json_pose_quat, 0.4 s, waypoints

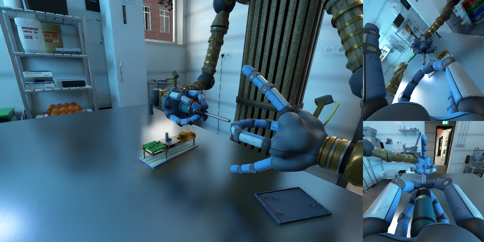R 580 131 203, 0 100 -1, 71 -1 -71, 24, tips 0 -21 178, 21 0 178, -1 23 178, -23 -1 178. L 581 278 203, -1 -100 -1, -100 1 0, 0, tips 0 9 163, 134 0 167, 0 -10 163, -133 0 167. Base. Camera 945 519 345, -57 -76 -32, -80 60 1
{"right": {"position": [0.580, 0.131, 0.203], "rotation": [0.651, -0.656, -0.272, -0.270], "gripper": 0.024, "thumb": [0.000, -0.021, 0.178], "index": [0.021, 0.000, 0.178], "middle": [-0.001, 0.023, 0.178], "ring": [-0.023, -0.001, 0.178]}, "left": {"position": [0.581, 0.278, 0.203], "rotation": [0.500, 0.500, -0.503, 0.497], "gripper": 0.000, "thumb": [0.000, 0.009, 0.163], "index": [0.134, 0.000, 0.167], "middle": [0.000, -0.010, 0.163], "ring": [-0.133, 0.000, 0.167]}, "base": [0.000, 0.000, 0.000]}

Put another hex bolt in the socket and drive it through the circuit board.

{"right": {"position": [0.580, 0.131, 0.204], "rotation": [0.650, -0.657, -0.273, -0.269], "gripper": 0.010, "thumb": [0.002, 0.007, 0.160], "index": [-0.018, 0.000, 0.149], "middle": [0.000, -0.016, 0.149], "ring": [0.016, 0.000, 0.149]}, "left": {"position": [0.579, 0.247, 0.202], "thumb": [0.000, -0.001, 0.154], "index": [0.119, 0.000, 0.176], "middle": [0.000, 0.007, 0.150], "ring": [-0.118, 0.000, 0.176]}}
